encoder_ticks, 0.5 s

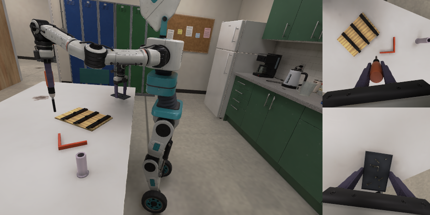R joints 83 42 -110 106 -102 69 86, 418 -185 65, 0 0 -100, -32 -95 0, 96. L joints 88 48 -68 65 80 -107 59, 555 402 296, 0 0 -100, -70 72 0, 35. Torso joints 409. Base. Camera -101 1124 578, 11 -91 -40, -98 -16 11
2996,2522,801,3249,891,2828,3026,96,3044,2592,1269,2787,2955,828,2722,35,409,0,0,2048

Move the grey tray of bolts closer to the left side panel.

2966,2453,778,3220,861,2794,3083,90,3052,2592,1271,2786,2956,820,2722,25,404,0,0,2048
